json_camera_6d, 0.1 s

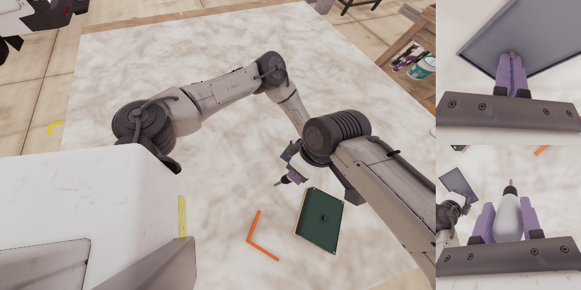R 229 78 403, 12 58 81, -82 51 -25, 34. L 370 49 732, -3 43 90, -3 90 -43, 2. Base. Camera 1461, 0 -42 -91
{"right": {"position": [0.229, 0.078, 0.403], "rotation": [0.553, 0.638, -0.536, -0.825, 0.509, -0.246], "gripper": 0.034}, "left": {"position": [0.370, 0.049, 0.732], "rotation": [0.999, 0.039, 0.015, -0.029, 0.903, -0.428], "gripper": 0.002}, "base": [0.000, 0.000, 0.000]}

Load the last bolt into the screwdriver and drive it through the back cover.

{"right": {"position": [0.235, 0.069, 0.401], "rotation": [0.555, 0.641, -0.530, -0.824, 0.511, -0.245], "gripper": 0.013}, "left": {"position": [0.369, 0.043, 0.717], "rotation": [0.999, 0.048, -0.010, -0.047, 0.891, -0.451], "gripper": 0.003}, "base": [0.000, 0.000, 0.000]}
